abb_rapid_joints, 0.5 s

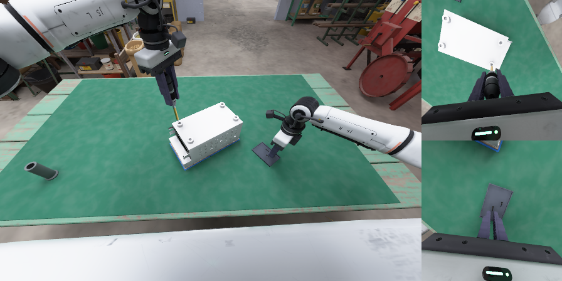R joints 57 55 -74 98 -110 81 -1, 450 -299 45, 0 0 -100, 69 -73 0, 9. L joints 99 19 -91 66 -83 95 -73, 562 111 274, 0 -1 -100, -86 51 0, 30. Torso joints 392. Base. Camera 143 -4 591, 58 -3 -81, -5 -100 0
T_ROB_R: MoveAbsJ [56.8,54.6,-73.5,97.7,-110.2,81.4,-1.4], vmax, fine, tool0;
T_ROB_R: g_MoveTo 8.8;
T_ROB_L: MoveAbsJ [98.9,18.5,-90.7,66.1,-82.8,95.0,-72.6], vmax, fine, tool0;
T_ROB_L: g_MoveTo 29.7;
Set_torso [392.1];
Set_base [0.0,0.0,0.0];

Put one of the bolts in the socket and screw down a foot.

T_ROB_R: MoveAbsJ [56.1,54.1,-74.0,96.6,-110.8,80.2,-3.6], vmax, fine, tool0;
T_ROB_R: g_MoveTo 9.4;
T_ROB_L: MoveAbsJ [98.9,18.6,-90.7,66.2,-82.8,95.1,-72.5], vmax, fine, tool0;
T_ROB_L: g_MoveTo 0.0;
